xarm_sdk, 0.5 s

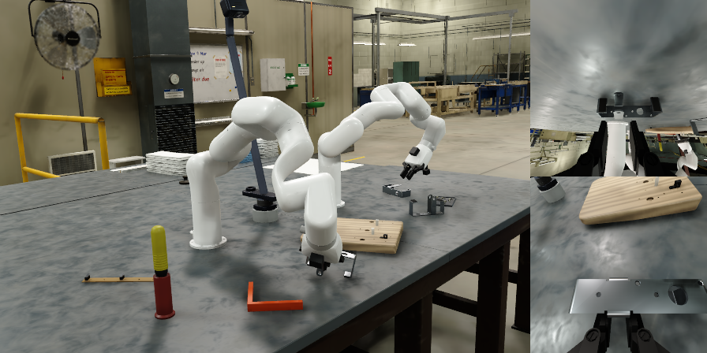R 545 -311 53, -46 56 -69, 86 46 -21, 18. L 184 755 84, -21 -67 -71, 96 -26 -4, 29. Camera 1361 -1286 538, -71 68 -19, 69 72 -4
right.set_servo_cartesian([544.6, -311.0, 52.6, -163.3, -44.0, 106.3])
right.set_gripper_position(172)
left.set_servo_cartesian([184.0, 754.6, 84.2, -177.1, 44.6, 77.0])
left.set_gripper_position(272)

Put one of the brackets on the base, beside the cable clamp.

right.set_servo_cartesian([531.4, -288.0, 129.3, -166.1, -31.4, 114.6])
right.set_gripper_position(0)
left.set_servo_cartesian([184.0, 754.6, 84.2, -177.0, 44.6, 77.0])
